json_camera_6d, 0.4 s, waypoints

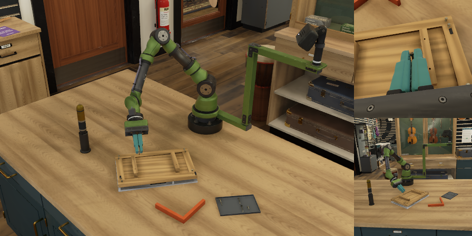R -154 128 1691, 15 90 -42, -98 8 -18, 6. Camera 1051, 0 -87 -50
{"arm": {"position": [-0.154, 0.128, 1.691], "rotation": [0.124, -0.437, -0.891, -0.981, 0.083, -0.178], "gripper": 0.006}}

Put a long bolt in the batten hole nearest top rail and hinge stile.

{"arm": {"position": [-0.177, 0.142, 1.691], "rotation": [0.128, -0.436, -0.891, -0.980, 0.082, -0.181], "gripper": 0.000}}
